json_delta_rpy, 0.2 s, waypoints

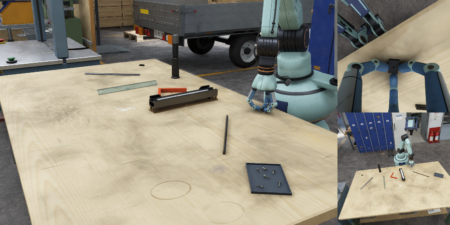R 251 161 2, 1 1 -100, 85 52 1, 20, tips 0 -20 133, 16 11 132, -13 7 131. Base. Camera 1192 1191 489, -43 -84 -34, -89 46 -1

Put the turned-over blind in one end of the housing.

{"arm": {"position": {"x": 0.0, "y": 0.0, "z": 2.7}, "grip": 0.04, "thumb": {"thumb_x": 0.0, "thumb_y": 2.9, "thumb_z": -1.5}, "index": {"index_x": -2.8, "index_y": -3.4, "index_z": -2.0}, "middle": {"middle_x": 0.2, "middle_y": -0.2, "middle_z": -0.2}}}
